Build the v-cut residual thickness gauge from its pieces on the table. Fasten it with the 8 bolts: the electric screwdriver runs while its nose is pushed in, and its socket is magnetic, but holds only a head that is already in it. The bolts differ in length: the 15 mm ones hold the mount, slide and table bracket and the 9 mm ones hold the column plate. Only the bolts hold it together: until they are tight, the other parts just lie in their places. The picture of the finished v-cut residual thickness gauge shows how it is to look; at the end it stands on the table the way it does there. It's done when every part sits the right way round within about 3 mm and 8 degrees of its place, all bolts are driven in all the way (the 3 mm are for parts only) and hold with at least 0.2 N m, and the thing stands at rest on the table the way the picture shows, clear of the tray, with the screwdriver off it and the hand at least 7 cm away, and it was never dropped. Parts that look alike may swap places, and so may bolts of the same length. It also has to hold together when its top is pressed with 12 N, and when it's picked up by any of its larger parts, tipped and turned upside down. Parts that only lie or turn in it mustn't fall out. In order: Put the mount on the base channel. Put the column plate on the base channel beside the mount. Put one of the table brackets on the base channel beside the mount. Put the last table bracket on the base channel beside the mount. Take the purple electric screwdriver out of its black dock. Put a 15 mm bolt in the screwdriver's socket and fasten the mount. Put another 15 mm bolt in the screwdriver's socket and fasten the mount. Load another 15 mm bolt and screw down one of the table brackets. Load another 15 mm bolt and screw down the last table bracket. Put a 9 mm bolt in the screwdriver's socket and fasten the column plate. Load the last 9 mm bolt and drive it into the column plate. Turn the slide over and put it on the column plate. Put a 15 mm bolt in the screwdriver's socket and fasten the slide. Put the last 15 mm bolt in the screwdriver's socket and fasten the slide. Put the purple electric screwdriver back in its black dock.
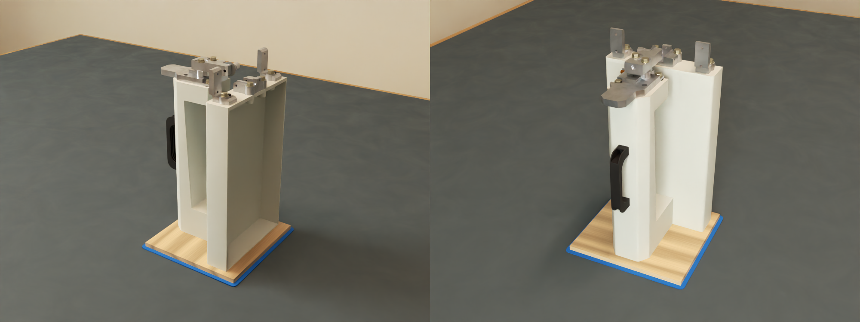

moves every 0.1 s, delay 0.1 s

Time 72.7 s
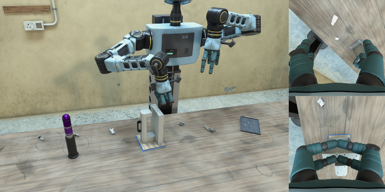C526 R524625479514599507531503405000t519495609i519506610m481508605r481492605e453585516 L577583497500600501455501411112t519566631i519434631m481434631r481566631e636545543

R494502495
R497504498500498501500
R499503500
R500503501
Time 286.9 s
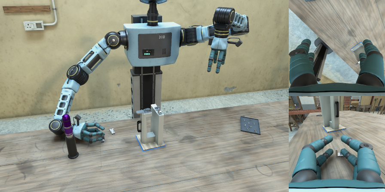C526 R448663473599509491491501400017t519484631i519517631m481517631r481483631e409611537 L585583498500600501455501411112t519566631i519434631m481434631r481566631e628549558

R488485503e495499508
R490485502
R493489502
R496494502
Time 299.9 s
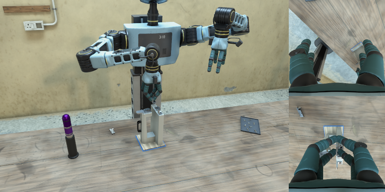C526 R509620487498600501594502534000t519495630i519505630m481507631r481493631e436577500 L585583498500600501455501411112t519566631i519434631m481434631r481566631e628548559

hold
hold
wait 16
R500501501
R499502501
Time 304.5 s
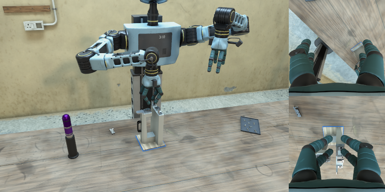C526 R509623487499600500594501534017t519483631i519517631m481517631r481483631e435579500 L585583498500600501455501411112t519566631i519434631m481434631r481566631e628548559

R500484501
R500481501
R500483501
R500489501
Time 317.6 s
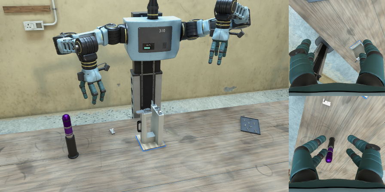C526 R445605458500600501567501426047t519468631i519532631m481532631r481468631e404564520 L585573498500600501455501411112t519566631i519434631m481434631r481566631e628539559

R449509478499528501500
R452510480499527501500
R460510483499523501500
R468510487499519501500
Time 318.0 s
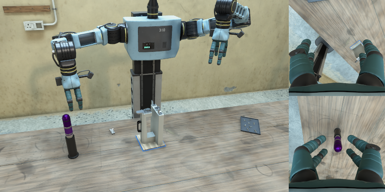C526 R427609450501600501538501408047t519468631i519532631m481532631r481468631e403563522 L585573498500600501455501411112t519566631i519434631m481434631r481566631e628539559

R479509491499513501500
R487506495499508501500
R495503497499504500500 L501500502
hold
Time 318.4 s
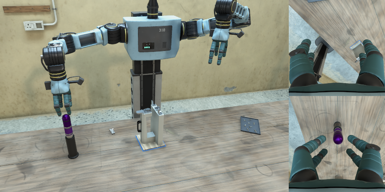C526 R419612446501600501523501403047t519468631i519532631m481532631r481468631e403564521 L585573498500600501455501411112t519566631i519434631m481434631r481566631e628539559

hold
R501499502500500501500
hold
hold
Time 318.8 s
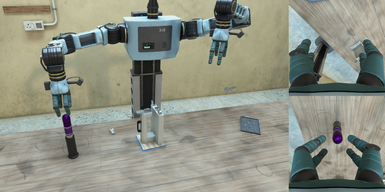C526 R420612446500600501523501403047t519468631i519532631m481532631r481468631e404564521 L585573498500600501455501411112t519566631i519434631m481434631r481566631e628539559

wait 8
R500501501
R500505501
R501512500
R502520500
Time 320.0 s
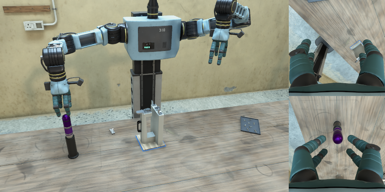C526 R419613446500600501523501403047t519468631i519532631m481532631r481468631e404564521 L585573498500600501455501411112t519566631i519434631m481434631r481566631e628539559

R503527500
R503534500
R502539501
R501542501
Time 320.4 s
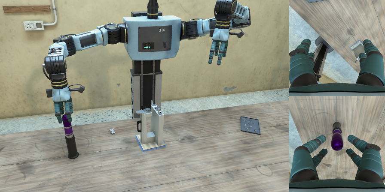C526 R420621446500600501523501403047t519468631i519532631m481532631r481468631e404567521 L585573498500600501455501411112t519566631i519434631m481434631r481566631e628539559

R500540502
R500532502
R501521502e502503498
R501512501
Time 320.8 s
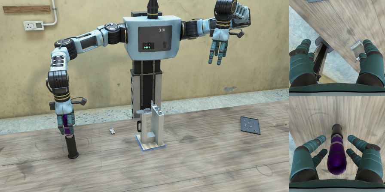C526 R420636446500600501523501403047t519468631i519532631m481532631r481468631e405571520 L585573498500600501455501411112t519566631i519434631m481434631r481566631e628539559

R500507501
R500504501
R500503501
hold
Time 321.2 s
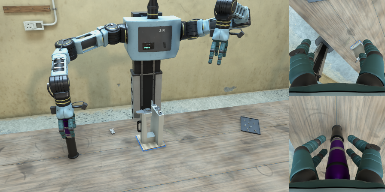C526 R420639446500600501523501403047t519468631i519532631m481532631r481468631e405571520 L585573498500600501455501411112t519566631i519434631m481434631r481566631e628539559

hold
Rt500502500i500497500m500498500r500502500
Rt500505500i500494500m500495500r500505500
Rt500505500
Rt500505500i500494500m500495500r500505500
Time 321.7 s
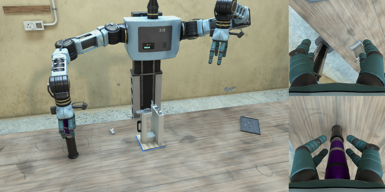C526 R420639446500600501523501403041t519471631i519529632m481529631r481470631e405571520 L585573498500600501455501411112t519566631i519434631m481434631r481566631e628539559

Rt500505500i500494500m500495500r500505500
Rt500505500i500494500m500495500r500505500
Rt500505500i500494500m500495500r500505500
Rt500505500i500494500m500495500r500505500
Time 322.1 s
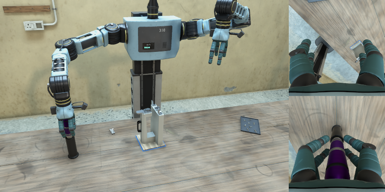C526 R420639446500600501523501403027t519478631i519521632m481523631r481477631e405571520 L585573498500600501455501411112t519566631i519434631m481434631r481566631e628539559

Rt500505500i500494500m500495500r500505500
Rt500505500i500494500m500495500r500505500
Rt500505500i500494500m500495500r500505500
Rt500505500i500494500m500495500r500505500
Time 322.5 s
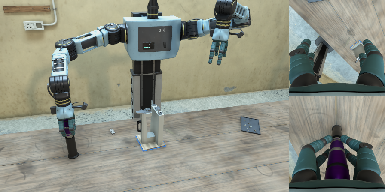C526 R420639446500600501523501403016t519483631i519515632m481518631r481481631e405571520 L585573498500600501455501411112t519566631i519434631m481434631r481566631e628539559

Rt500505500i500494500m500495500r500505500
Rt500505500i500494500m500495500r500505500
Rt500505500i500493499m500500499r500501500
Rt500506500
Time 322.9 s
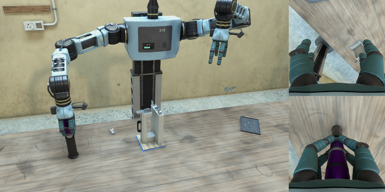C526 R420639446500600501523500403004t519489631i519510632m481515632r481485632e405571520 L585573498500600501455501411112t519566631i519434631m481434631r481566631e628539559

Rt500506500
Rt500503498i500494497m500495498r500506498
Rt500506497i500488495m500489497r500512496
Rt500509494i500482491m500483494r500517493
Ri500482491m500483494r500517493
hold
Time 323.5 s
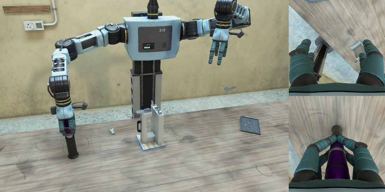C526 R420639446500600500523500403000t519494630i519506631m481513631r481487631e405571520 L585573498500600501455501411112t519566631i519434631m481434631r481566631e628539559

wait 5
R500499502
R499496502
R499493502
R499486501
R499476501
R500465500
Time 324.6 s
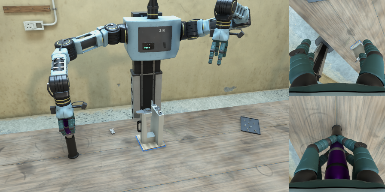C526 R420638446500600501523501403000t519494630i519506631m481513631r481487631e405570520 L585573498500600501455501411112t519566631i519434631m481434631r481566631e628539559

R500457500m500485493
R501452500
R501449501
R501451502
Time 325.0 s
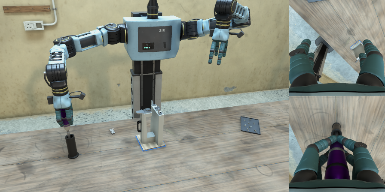C526 R420623445500600500523500403000t519494630i519506631m481513631r481487631e404566521 L585573498500600501455501411112t519566631i519434631m481434631r481566631e628539559

R501456502
R501465502
R502475502
R501484502
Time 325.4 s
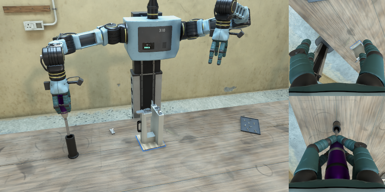C526 R420610446500600500523500403000t519494630i519506631m481513631r481487631e404564520 L585573498500600501455501411112t519566631i519434631m481434631r481566631e628539559

hold
hold
R501498502
hold
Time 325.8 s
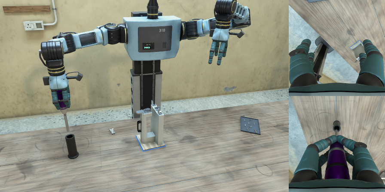C526 R420606446500600501523501403000t519494630i519506631m481513631r481487631e404563520 L585573498500600501455501411112t519566631i519434631m481434631r481566631e628539559

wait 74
R501497501
R501496501
R501494501
R501493502
R501492502
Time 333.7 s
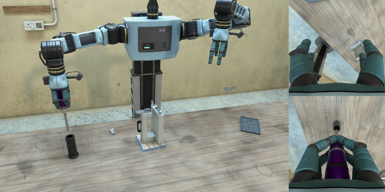C526 R420606446500600501523501403000t519494630i519506631m481513631r481487631e405563520 L585573498500600501455501411112t519566631i519434631m481434631r481566631e628539559

R501491502
R501491502
R501491501
R501492501
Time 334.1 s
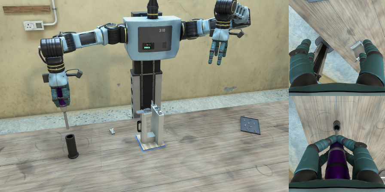C526 R420603446500600501523501403000t519494630i519506631m481513631r481487631e405562520 L585573498500600501455501411112t519566631i519434631m481434631r481566631e628539559

R501493501
R501495502
hold
hold
